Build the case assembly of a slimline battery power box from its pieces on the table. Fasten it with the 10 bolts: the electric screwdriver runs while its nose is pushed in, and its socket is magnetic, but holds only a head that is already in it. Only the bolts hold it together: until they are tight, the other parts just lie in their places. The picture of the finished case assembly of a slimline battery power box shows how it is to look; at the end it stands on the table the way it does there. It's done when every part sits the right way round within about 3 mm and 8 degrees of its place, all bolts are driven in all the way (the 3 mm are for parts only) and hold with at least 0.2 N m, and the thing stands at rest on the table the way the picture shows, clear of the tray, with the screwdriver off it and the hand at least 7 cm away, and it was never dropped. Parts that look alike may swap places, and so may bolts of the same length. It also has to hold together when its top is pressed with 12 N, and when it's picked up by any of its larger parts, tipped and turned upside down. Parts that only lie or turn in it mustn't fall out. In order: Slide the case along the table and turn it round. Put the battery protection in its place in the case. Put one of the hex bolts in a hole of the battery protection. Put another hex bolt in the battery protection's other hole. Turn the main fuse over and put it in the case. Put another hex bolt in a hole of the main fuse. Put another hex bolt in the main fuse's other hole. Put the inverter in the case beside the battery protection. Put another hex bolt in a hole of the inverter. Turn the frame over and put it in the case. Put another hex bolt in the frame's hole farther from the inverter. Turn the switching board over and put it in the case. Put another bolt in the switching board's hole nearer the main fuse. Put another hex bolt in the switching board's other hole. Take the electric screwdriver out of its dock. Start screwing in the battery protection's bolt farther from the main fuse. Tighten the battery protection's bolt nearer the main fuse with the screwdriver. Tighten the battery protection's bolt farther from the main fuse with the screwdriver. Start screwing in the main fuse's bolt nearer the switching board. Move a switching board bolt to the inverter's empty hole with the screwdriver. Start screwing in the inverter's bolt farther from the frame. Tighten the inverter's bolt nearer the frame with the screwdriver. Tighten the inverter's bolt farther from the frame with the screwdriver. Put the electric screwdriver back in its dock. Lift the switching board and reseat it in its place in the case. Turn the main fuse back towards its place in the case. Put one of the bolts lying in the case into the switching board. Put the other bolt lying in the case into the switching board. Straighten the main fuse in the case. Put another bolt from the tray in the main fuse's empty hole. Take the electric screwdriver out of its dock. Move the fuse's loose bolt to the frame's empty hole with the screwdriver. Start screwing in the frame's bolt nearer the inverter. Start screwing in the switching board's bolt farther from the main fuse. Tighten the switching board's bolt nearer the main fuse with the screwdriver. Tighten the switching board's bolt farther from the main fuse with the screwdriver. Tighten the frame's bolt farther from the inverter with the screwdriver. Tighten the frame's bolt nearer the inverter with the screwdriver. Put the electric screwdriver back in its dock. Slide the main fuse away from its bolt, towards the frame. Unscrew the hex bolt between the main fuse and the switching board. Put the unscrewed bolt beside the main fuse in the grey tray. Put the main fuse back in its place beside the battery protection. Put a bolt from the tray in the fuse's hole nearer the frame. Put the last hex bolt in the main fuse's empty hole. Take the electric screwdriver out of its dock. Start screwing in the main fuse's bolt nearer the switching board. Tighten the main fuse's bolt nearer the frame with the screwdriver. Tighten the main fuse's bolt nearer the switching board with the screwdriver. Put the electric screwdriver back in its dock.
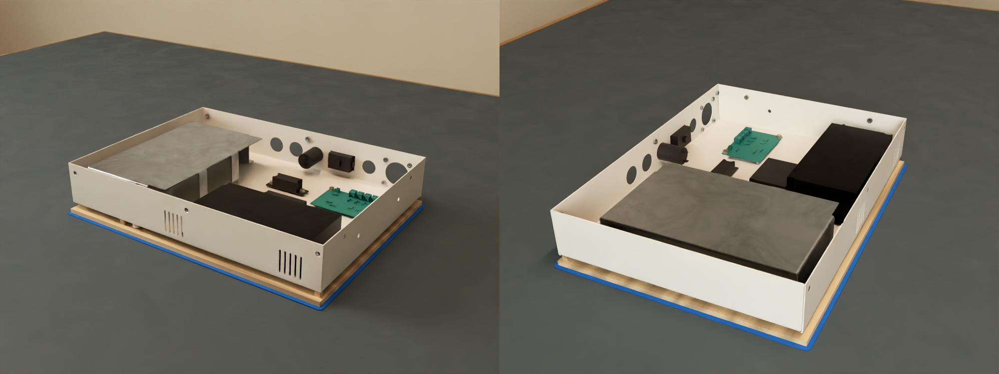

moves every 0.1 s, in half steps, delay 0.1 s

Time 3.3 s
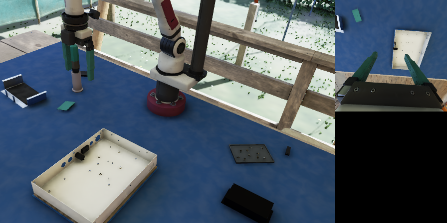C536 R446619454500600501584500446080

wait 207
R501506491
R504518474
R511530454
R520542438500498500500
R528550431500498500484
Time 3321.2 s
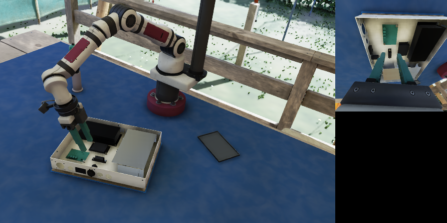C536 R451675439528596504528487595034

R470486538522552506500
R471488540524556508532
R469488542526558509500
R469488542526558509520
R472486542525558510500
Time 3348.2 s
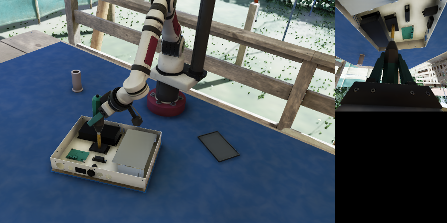C536 R456660451446577533448500414034

hold
hold
hold
hold
hold
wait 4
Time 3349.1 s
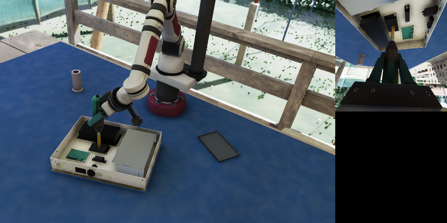C536 R456660451446577533448500414034

hold
hold
hold
hold
hold
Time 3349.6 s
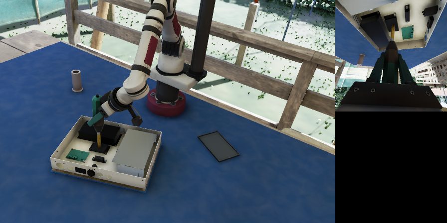C536 R456660451446577533448500414034

hold
hold
hold
hold
hold
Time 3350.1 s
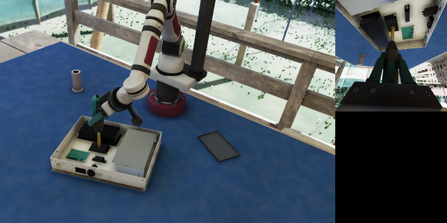C536 R456660451446577533448500414034

hold
hold
hold
hold
hold
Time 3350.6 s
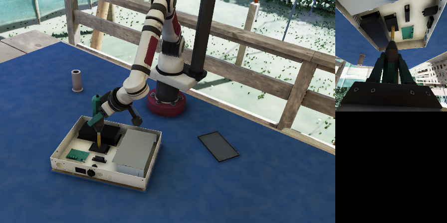C536 R456660451446577533448500414034

hold
hold
hold
hold
hold
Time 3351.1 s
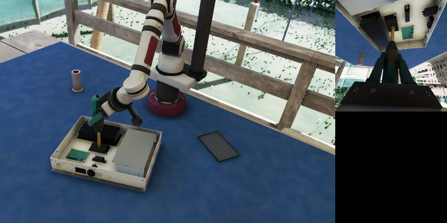C536 R456660451446577533448500414034

hold
hold
hold
hold
hold
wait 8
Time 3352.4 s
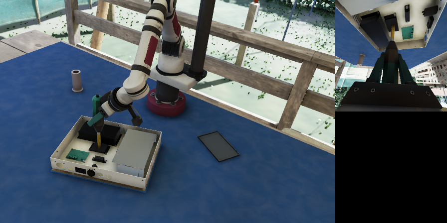C536 R456660451446577533448500414034

hold
hold
hold
hold
hold
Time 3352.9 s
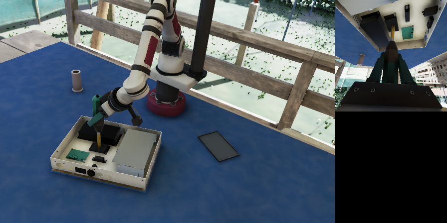C536 R456660451446577533448500414034

hold
hold
hold
hold
hold
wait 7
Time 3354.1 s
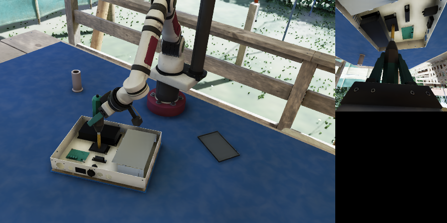C536 R456660451446577533448500414034

hold
hold
hold
hold
hold
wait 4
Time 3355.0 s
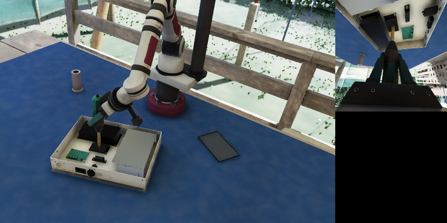C536 R456660451446577533448500414034

hold
hold
hold
hold
hold
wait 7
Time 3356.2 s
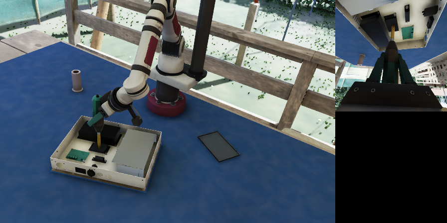C536 R456660451446577533448500414034

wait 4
R500496500
R500494500
R502484497
R504472491
R512468474
